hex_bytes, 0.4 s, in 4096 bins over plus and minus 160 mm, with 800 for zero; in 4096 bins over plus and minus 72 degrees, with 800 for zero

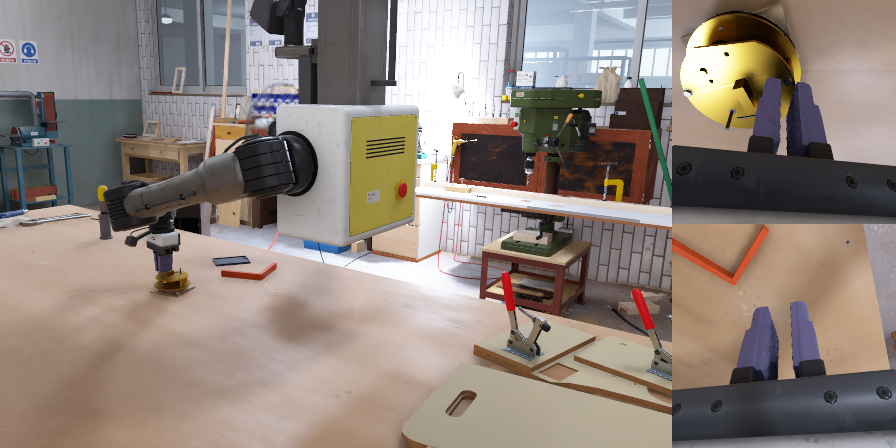R -169 296 1836, 4 100 -7, 83 0 56, 14. L -483 492 1602, 0 100 0, -67 0 74, 10. Base. Camera 557, 0 22 98, 100 -1 0

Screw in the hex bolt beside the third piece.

800800800800800800D8882C8748008017FD3C8E50800800800
